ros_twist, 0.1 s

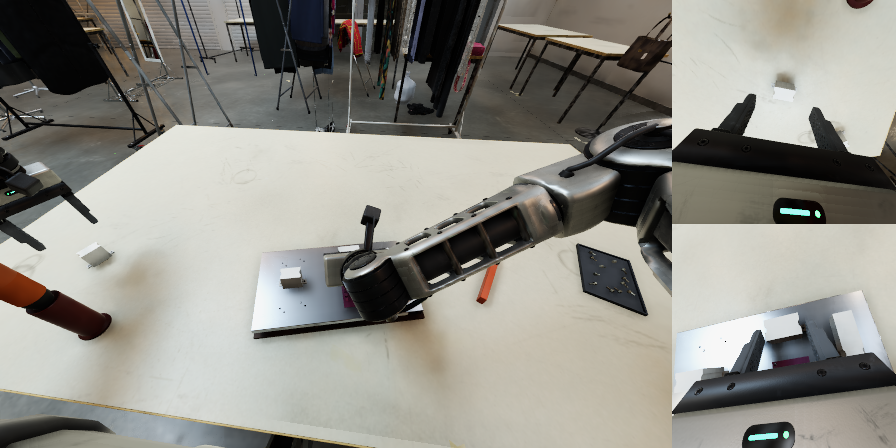R 397 11 49, 69 16 -71, 22 -98 0, 58. L 360 582 102, 0 1 -100, -90 44 1, 75. Base. Head 6 46. Camera 120 9 434, 69 8 -72, 11 -99 0

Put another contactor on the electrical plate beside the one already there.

right_twist: {linear: {x: 0.001, y: -0.005, z: 0.030}, angular: {x: 0.00, y: 0.00, z: 0.00}}
right_gripper: {position: 0.058}
left_twist: {linear: {x: 0.000, y: 0.000, z: 0.000}, angular: {x: 0.00, y: 0.00, z: 0.00}}
left_gripper: {position: 0.075}
cmd_vel: {linear: {x: 0.000, y: 0.000}, angular: {z: 0.00}}
head: {pan: 0.00, tilt: 0.00}
